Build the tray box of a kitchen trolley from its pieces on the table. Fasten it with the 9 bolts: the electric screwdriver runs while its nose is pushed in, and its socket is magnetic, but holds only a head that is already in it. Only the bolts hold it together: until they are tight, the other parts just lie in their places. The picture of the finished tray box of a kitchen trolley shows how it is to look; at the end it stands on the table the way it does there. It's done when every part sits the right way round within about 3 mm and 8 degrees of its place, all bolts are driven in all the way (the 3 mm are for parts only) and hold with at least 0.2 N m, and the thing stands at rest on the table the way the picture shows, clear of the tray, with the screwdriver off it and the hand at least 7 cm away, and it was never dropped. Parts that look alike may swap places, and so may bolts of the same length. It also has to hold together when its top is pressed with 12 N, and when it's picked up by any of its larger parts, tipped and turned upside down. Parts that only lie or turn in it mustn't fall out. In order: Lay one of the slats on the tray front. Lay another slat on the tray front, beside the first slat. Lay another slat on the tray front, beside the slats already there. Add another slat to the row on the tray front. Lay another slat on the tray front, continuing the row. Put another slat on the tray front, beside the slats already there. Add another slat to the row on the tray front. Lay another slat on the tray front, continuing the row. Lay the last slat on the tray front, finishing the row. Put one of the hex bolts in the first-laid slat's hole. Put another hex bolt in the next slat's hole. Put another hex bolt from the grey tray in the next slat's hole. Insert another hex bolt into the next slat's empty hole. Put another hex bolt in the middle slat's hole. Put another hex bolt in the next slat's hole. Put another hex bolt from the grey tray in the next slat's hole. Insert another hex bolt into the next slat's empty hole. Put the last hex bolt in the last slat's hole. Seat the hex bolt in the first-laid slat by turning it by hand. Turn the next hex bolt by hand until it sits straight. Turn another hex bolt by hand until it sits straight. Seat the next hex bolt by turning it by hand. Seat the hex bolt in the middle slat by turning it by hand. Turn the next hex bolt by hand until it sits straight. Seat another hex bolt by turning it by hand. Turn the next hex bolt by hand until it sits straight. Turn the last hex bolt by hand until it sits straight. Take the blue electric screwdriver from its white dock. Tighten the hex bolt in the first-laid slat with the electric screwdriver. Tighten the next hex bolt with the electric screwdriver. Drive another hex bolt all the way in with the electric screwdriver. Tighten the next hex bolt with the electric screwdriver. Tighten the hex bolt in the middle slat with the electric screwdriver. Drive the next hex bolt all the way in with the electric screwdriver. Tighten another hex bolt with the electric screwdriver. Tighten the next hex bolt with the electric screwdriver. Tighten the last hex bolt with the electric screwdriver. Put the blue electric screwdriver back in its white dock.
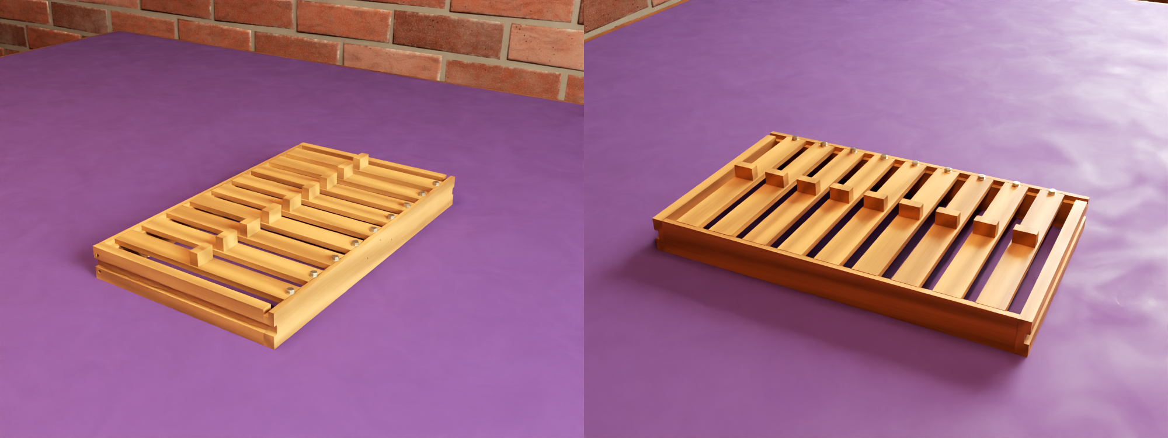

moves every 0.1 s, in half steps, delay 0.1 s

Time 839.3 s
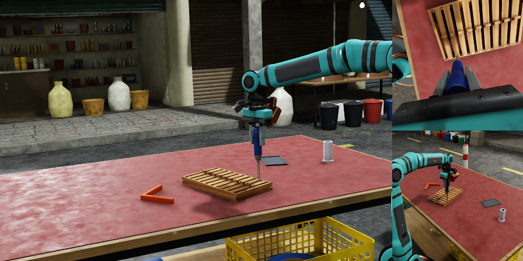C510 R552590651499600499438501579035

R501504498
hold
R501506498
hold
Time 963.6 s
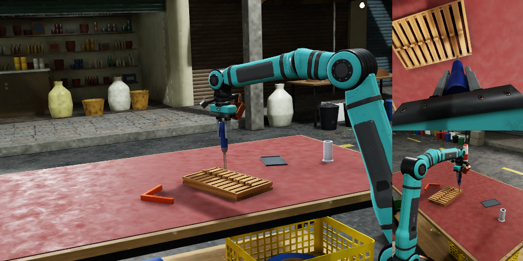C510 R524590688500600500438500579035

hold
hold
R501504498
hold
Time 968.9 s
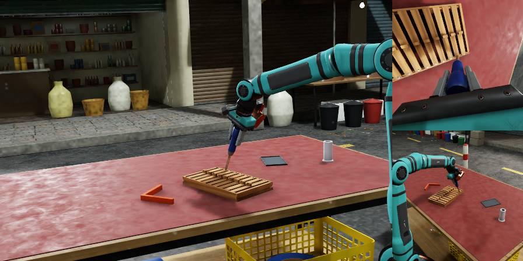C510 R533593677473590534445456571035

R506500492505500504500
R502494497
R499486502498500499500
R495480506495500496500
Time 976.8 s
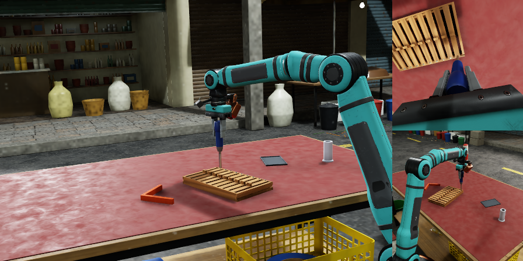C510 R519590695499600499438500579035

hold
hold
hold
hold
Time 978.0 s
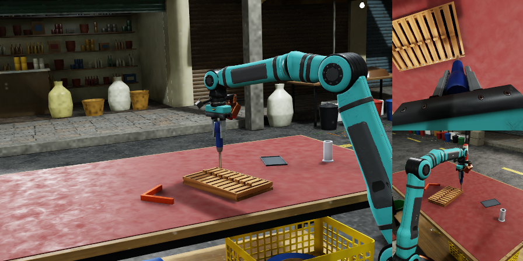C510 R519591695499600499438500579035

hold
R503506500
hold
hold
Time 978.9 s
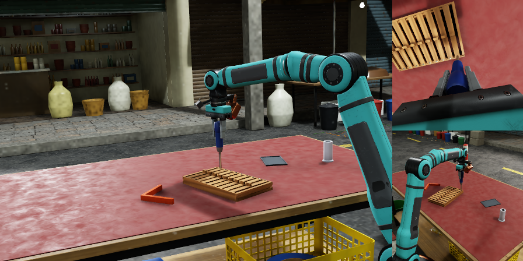C510 R519591695499600499438500579035

hold
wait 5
R503504500
R505500497502500501500
R508494493503500502500
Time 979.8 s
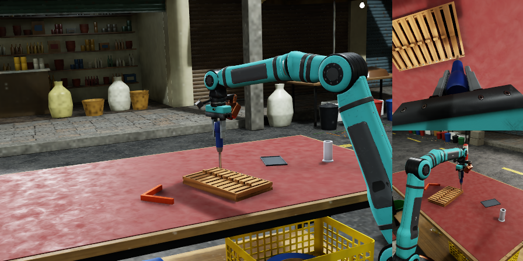C510 R519591695499600499438500579035

R511494489506500505500
R515496481509500507500
R517498478513500510500
R518500476514500511500
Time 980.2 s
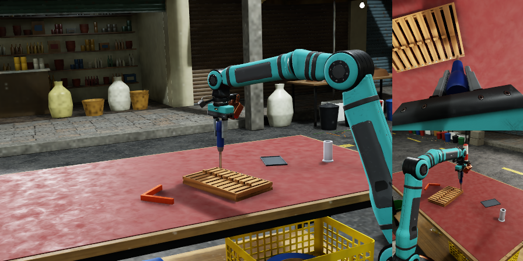C510 R521590693495600505439493579035

R519500479513500510500
R519502479511500509500
R519502479511500509500
R517502478513500510500
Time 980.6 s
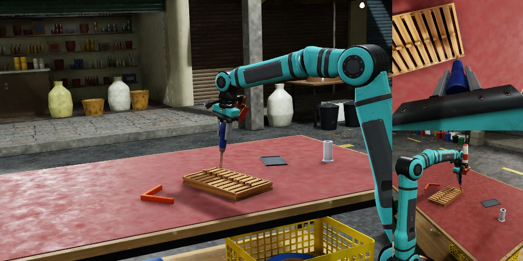C510 R523590689487598515440480577035

R517504478513500510500
R517504478513500510500
R517504478513498510500
R516506479511498509500
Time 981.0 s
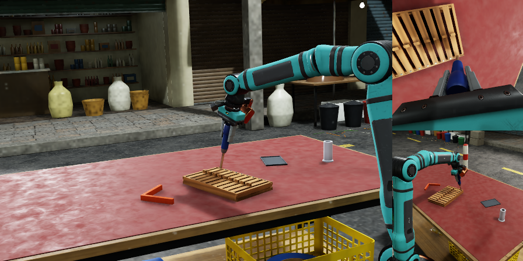C510 R526591686479595525442467575035

R516506479511500509500
R516508480511500509500
R514506483511500509500
R511506486508500506500
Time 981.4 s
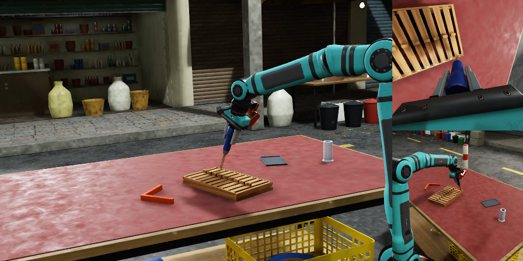C510 R528593683472590534445456571035

R506500492503500502500
R505496496
R502488501
R498482503497500498500
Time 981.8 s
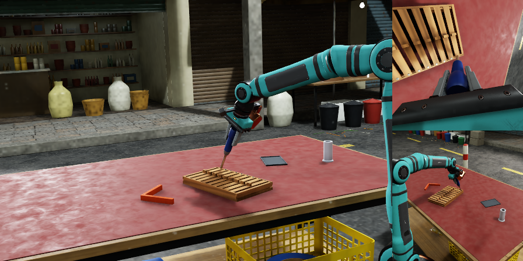C510 R529593682470588536446453570035

R490472500495500496500
R483468492492500494500
R458462480484500488500
R431462469473500479500
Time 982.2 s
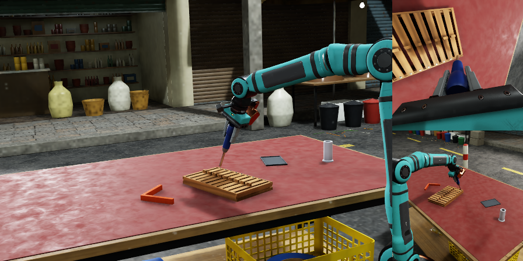C510 R527589681473590533444457571035

R404464460464500472500
R390470455458500470500
R393476449461500472500
R401482448466500476500
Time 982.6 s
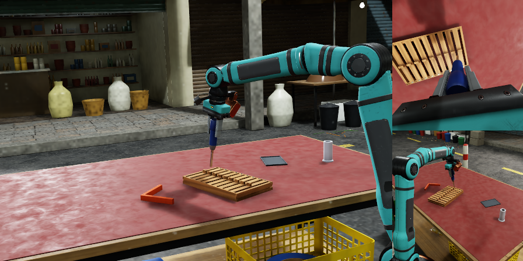C510 R513584675487598515440480577035

R426486452478500483500
R452488460
R478490473
R494494485497500500500
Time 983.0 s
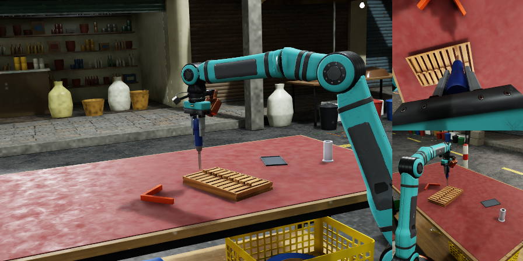C510 R497582667500600500438500579035

R500496497
hold
hold
hold
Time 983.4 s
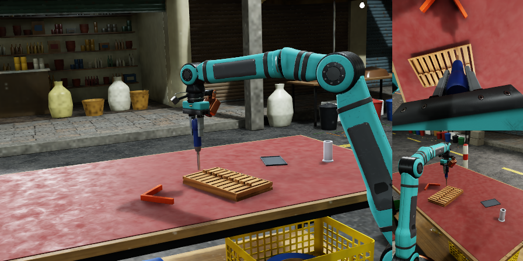C510 R497582666500600499438501579035

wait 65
R504496498
R511494489
R521494476
R539494454
R552494437
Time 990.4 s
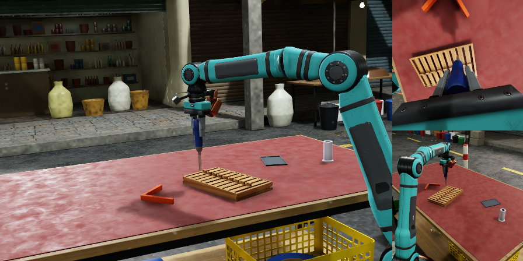C510 R499582663500600499438501579035

R566494419
R572494411502500501500
R574496408
R576494409
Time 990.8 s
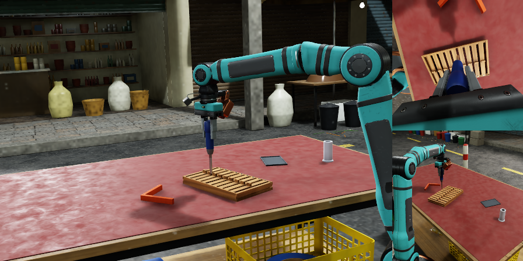C510 R510582649499600500439500579035

R571496416
R563496422
R548496441
R534496460
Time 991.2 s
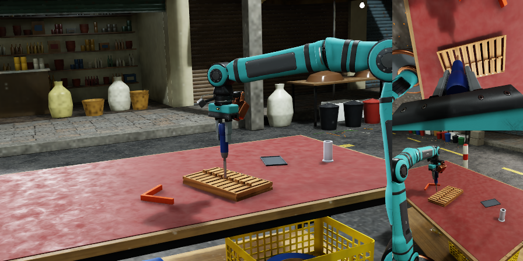C510 R522582634499600500439499579035

R518496481
R507496491
hold
hold
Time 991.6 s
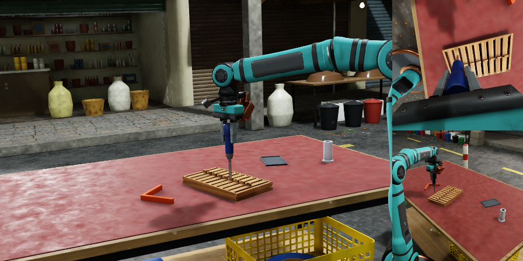C510 R525582631499600500439500579035

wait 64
R498496506
R488496516
R469498534
R452500551
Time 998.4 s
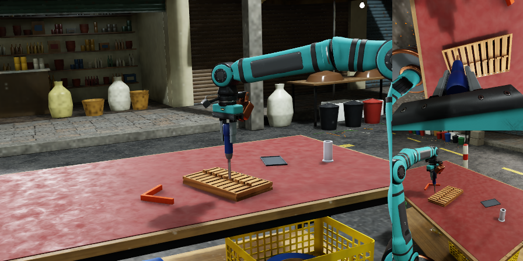C510 R524582632499600500439500579035

R437500568
R430502577
R431506575
R436514569
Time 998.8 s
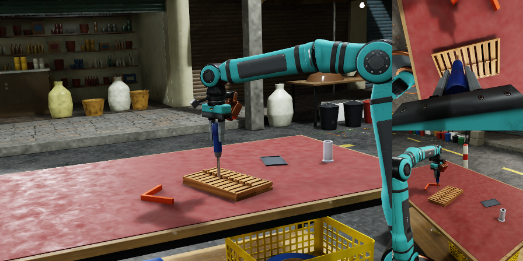C510 R513583642499600499439500579035

R453520550
R475526529
R493520509
hold
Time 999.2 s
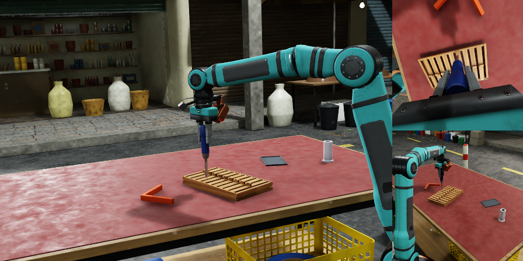C510 R503587653499600499438500579035

R504500498
hold
R503496500
hold
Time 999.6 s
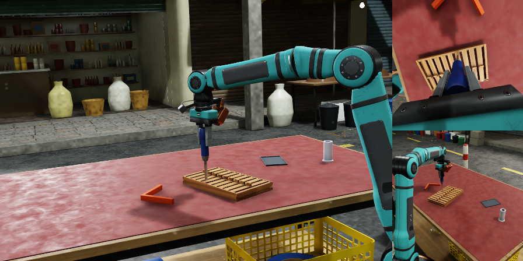C510 R503589653499600500439500579035

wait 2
R504496498
R504500498
R504502498
R502504497
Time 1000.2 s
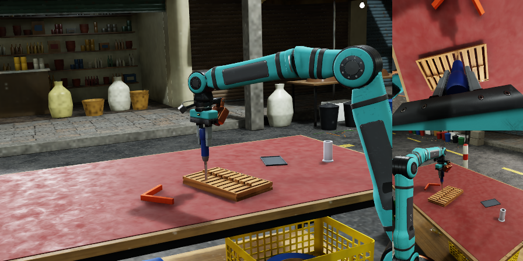C510 R503589653499600500439500579035

R502502497
R501502498
R503502500
hold
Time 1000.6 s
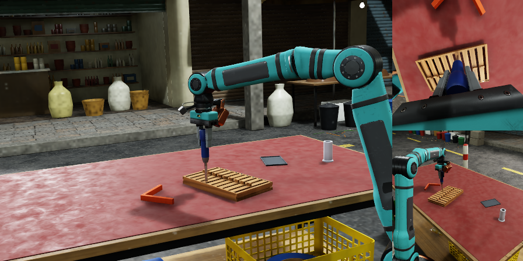C510 R503590652499600500439500579035

R503504500
hold
R503506500
R503494500
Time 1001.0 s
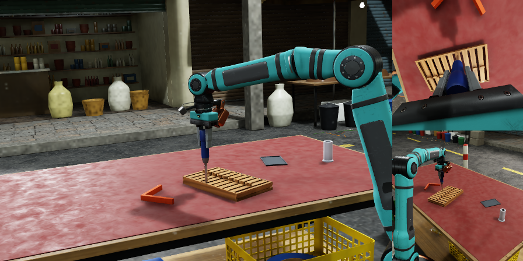C510 R503590652499600499439500579035

hold
hold
hold
hold
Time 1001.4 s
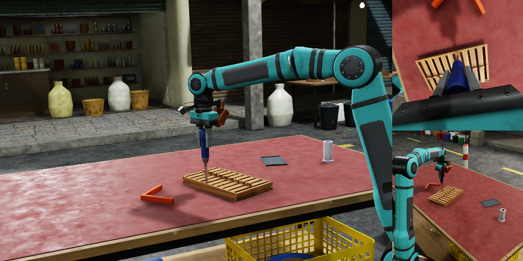C510 R503590652499600499439500579035

hold
hold
hold
R504494501
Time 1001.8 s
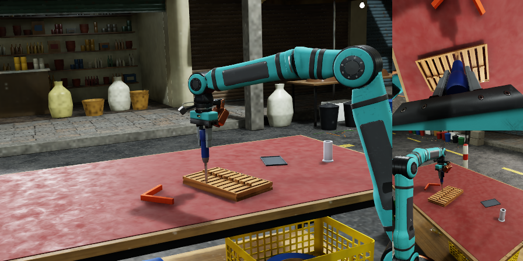C510 R503590652499600499439500579035

R509484505
R522472514
R544468532
R566472549500498500500
R582478561
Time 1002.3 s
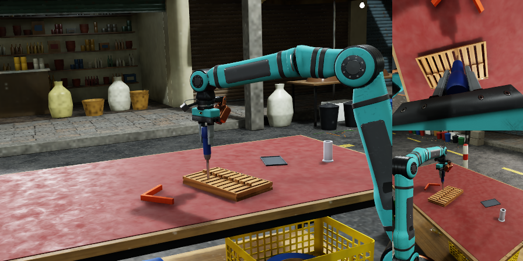C510 R507587655499600500439500579035

R589482568
R592484568
R589486565
R581492559
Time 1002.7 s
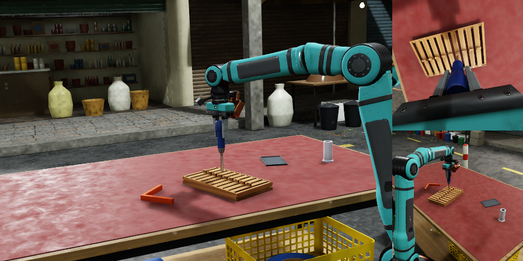C510 R521584667499600499438500578035

R565502549
R540514530
R520520513
R506514502
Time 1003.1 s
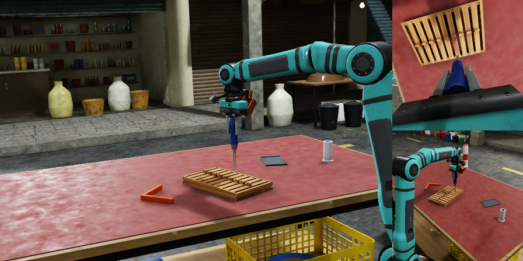C510 R533585676499600499438500578035

hold
hold
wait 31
R501498498
R501504498
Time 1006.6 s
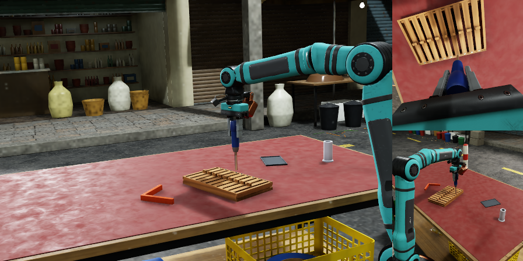C510 R534587676499600499438500578035

R501508498
R501512498
R501512498
R501510498
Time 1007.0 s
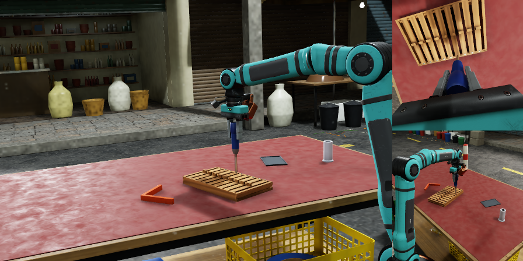C510 R534589676499600500438500578035

R501510498
hold
R501504498
hold
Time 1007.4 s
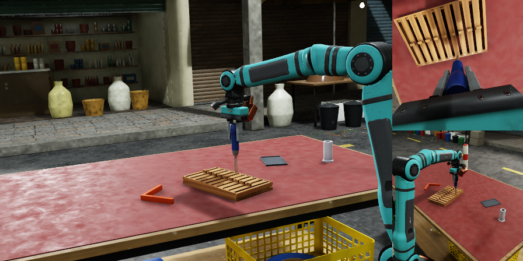C510 R534590676499600500438500578035

hold
hold
hold
hold
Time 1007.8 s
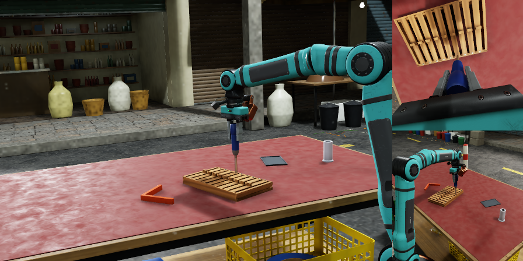C510 R534590676499600500438500578035

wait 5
R500500503497500498500
R498496506495500496500
R494496511491500493500
R490498513487502490500
R488500516486502489500
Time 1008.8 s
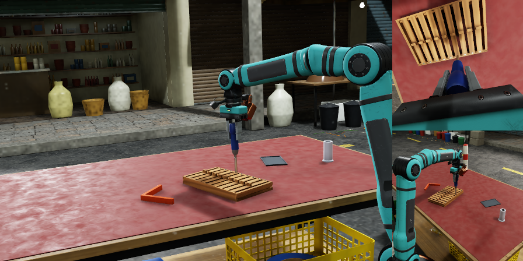C510 R533590677501600498438502578035

R486500517486500489500
R487502520486500489500
R487502520487500490500
R487502520487500490500
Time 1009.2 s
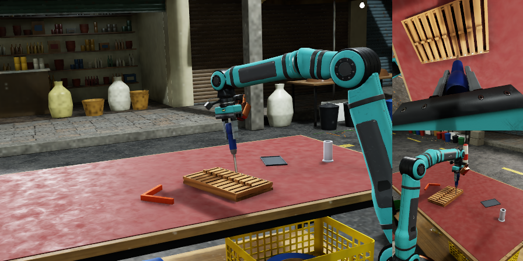C510 R531590680510599487439516577035

R485504519487500490500
R485504519487500490500
R487504520487500490500
R487504520486500492500
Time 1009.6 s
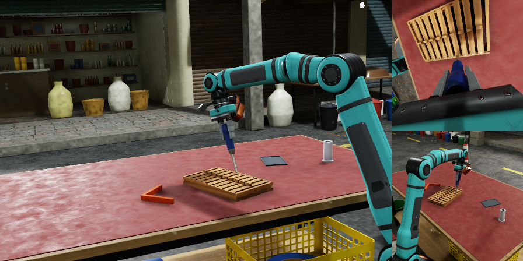C510 R528591683516596478440527575035

R488506518488500493500
R486506517489500491500
R488506516489500488500
R489506514489500491500
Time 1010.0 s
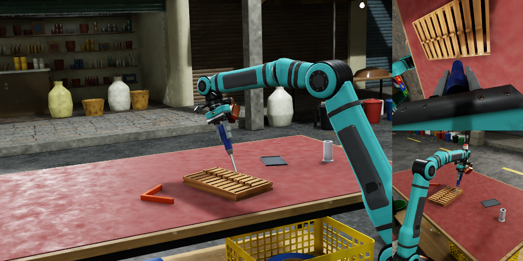C510 R525592687524592468443540572035

R494504511491500493500
R498498506494500495500
R500490500
R502484497502500501500
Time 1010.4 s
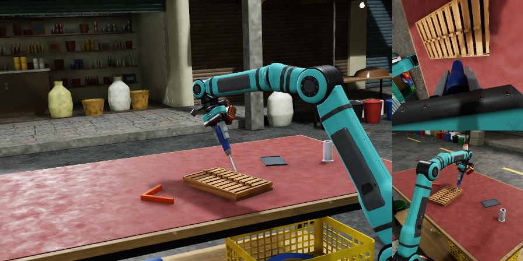C510 R523593689529588462445547569035

R503478492505500504500
R497474490506500505500
R486468482509500507500
R465464464517500514500
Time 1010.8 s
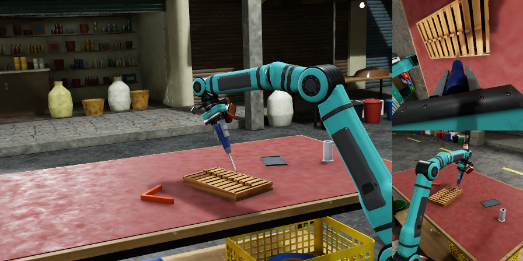C510 R523591688527589464445545570035

R445462444528502522500
R429464426536502529500
R420468417540500534500
R417476421537500531500
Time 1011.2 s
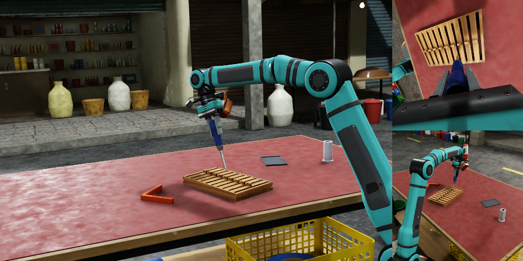C510 R515585680517596478441528576035

R420482430532500527500
R434486451519500518500
R449490471510500510500
R471492488
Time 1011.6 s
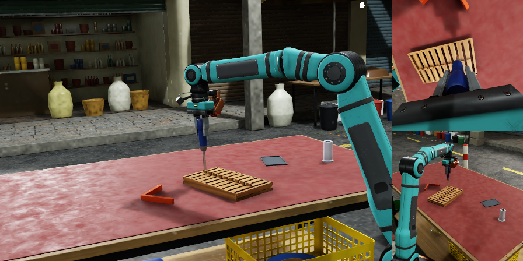C510 R500582667501600498438502579035

R488496496
hold
hold
hold
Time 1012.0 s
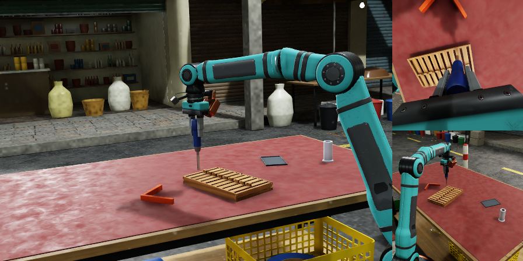C510 R496582666499600499439501579035

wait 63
R508494493
R516494482
R531494463
R547494443
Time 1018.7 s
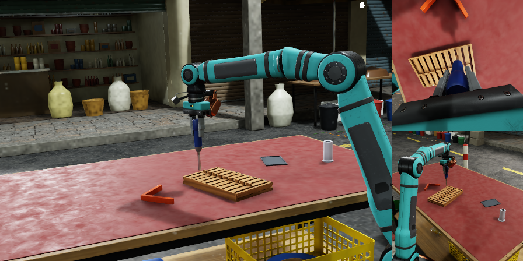C510 R498582664499600499439501579035

R559492427
R569492414
R573494410
R577494408
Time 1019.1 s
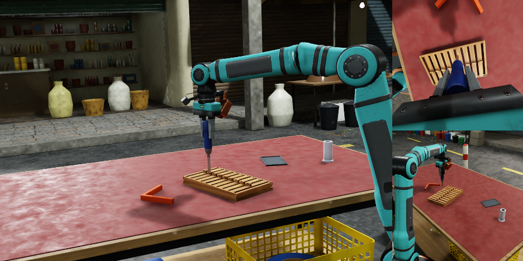C510 R508582651499600499439500579035

R574494411500500500500
R568494416
R554496430
R539496449
